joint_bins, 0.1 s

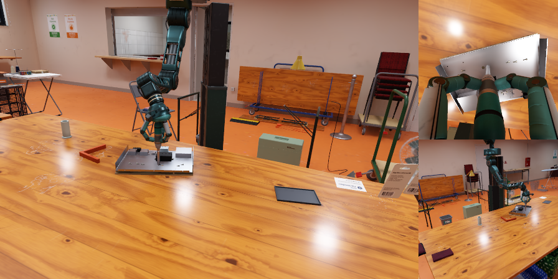R joints -69 26 77 33 -80 122, 198 472 121, 2 1 -100, 61 -79 0, 24, tips 0 -21 136, 18 11 136, -16 9 136. Torso joints 747. Base. Camera 199 1485 494, -19 -92 -34, -98 19 5

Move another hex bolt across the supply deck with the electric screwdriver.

128 128 128 128 128 128 15 128 128 128 128 128 128 128 128 128 128 128 128 128
